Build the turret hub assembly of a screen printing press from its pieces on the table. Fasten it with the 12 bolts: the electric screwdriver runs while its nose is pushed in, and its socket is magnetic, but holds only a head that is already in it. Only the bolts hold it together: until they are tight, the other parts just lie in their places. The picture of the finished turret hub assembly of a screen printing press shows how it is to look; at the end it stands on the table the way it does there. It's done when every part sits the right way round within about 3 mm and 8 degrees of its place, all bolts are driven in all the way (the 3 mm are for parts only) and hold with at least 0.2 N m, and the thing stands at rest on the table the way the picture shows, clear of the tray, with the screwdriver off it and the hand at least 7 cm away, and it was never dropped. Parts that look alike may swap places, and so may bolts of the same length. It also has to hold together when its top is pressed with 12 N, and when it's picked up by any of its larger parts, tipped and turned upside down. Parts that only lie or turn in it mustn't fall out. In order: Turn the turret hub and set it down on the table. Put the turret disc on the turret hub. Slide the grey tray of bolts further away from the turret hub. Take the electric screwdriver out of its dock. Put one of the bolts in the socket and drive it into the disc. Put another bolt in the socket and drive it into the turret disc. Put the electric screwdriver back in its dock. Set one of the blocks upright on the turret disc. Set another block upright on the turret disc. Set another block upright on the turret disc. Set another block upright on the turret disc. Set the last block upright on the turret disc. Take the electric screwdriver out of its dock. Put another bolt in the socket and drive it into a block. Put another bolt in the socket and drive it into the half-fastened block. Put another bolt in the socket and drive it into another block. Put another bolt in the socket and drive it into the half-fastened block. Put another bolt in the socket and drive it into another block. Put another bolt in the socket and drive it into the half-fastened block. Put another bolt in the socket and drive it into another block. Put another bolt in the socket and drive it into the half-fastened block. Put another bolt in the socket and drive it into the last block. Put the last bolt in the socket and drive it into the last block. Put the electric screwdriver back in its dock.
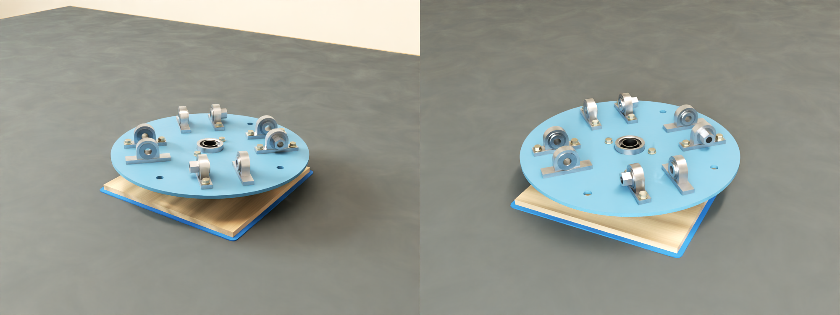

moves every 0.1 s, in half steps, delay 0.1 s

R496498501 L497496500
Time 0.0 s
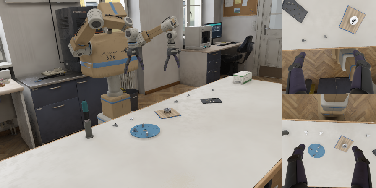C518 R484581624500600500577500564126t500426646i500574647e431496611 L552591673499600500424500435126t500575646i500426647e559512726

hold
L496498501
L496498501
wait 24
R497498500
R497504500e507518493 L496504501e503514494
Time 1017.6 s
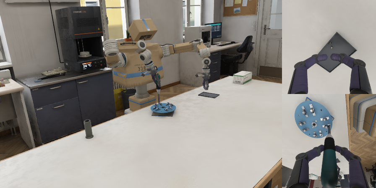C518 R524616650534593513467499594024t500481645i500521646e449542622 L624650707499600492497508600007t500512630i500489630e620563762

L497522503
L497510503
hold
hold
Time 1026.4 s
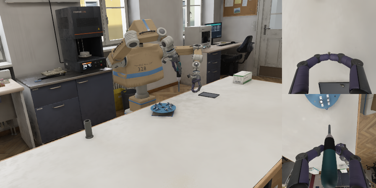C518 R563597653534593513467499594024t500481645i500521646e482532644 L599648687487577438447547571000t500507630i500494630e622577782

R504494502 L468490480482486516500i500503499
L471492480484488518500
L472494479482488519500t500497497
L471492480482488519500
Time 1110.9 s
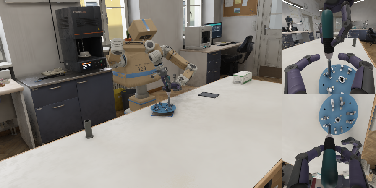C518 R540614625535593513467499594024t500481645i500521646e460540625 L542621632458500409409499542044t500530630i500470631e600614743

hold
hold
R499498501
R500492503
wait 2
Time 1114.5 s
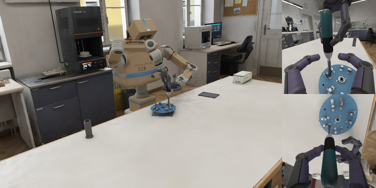C518 R540614624533593513467499594024t500481645i500521646e461540626 L542621632458500409409499542044t500530630i500470631e600614743

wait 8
Rt500527487
hold
hold
hold
hold
R497498503
R494502503
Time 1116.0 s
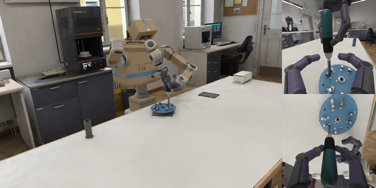C518 R540614624533593513467499594024t500481645i500521646e461540626 L542621632458500409409499542044t500530630i500470631e600614743

R493504504
hold
hold
hold
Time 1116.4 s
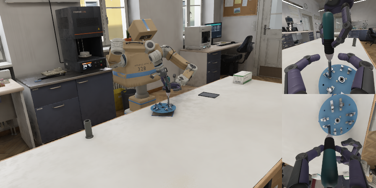C518 R539615625534593513467499594024t500481645i500521646e460541625 L542621632458500409409499542044t500530630i500470631e600614743

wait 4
L497496500
L492496488
L485496475
L483496470
L484494471
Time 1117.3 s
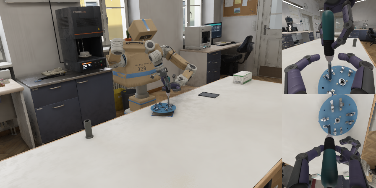C518 R539615625533593513467499594024t500481645i500521646e460541625 L540621629458500409409499542044t500530630i500470631e598614740

L487494480
L489494485e491492478
hold
hold
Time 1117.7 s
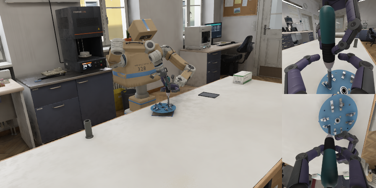C518 R539615625534593513467499594024t500481645i500521646e460541625 L537621624458500409409499542044t500530630i500470631e595613735

hold
Lt500494500i500505500
hold
Lt500495500i500505500
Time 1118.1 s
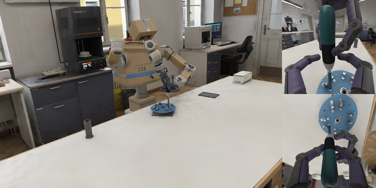C518 R539615625534593513467499594024t500481645i500521646e460541625 L537621623458500409409499542038t500527630i500472631e595613735

Lt500497500i500505500
Li500505500
Lt500498500i500505500
R500496503 Lt500497500i500500499
Lt500499499i500505498
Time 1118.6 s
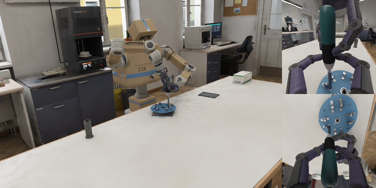C518 R539615625534593513467499594024t500481645i500521646e460541625 L537621623458500409409499542029t500522631i500477631e595613735

Lt500492495i500516492
Lt500487492i500525486
Lt500485491i500526484
Lt500483491i500527484
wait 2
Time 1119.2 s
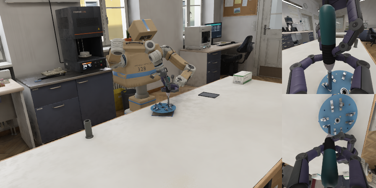C518 R539615625533593513467499594024t500481645i500521646e460541625 L537621623458500409409499542024t500521629i500480630e595613735

hold
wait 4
R500500503 L498500504
R500502503 L498502504
R499502501 L498504504
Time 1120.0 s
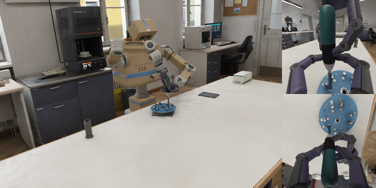C518 R539615625534593513467499594024t500481645i500521646e460541625 L537621623458500409409499542024t500521629i500480630e595613735

R497502503 L498504504t500484491
hold
hold
hold
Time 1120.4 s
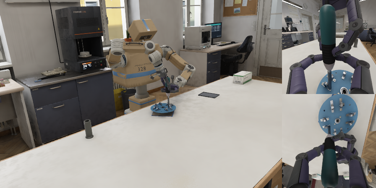C518 R539616625534593513467499594024t500481645i500521646e460541625 L537621623458499409409499542024t500521629i500480630e594613735

hold
R500500503e507512496 Le484530512
L500502503
R500500503
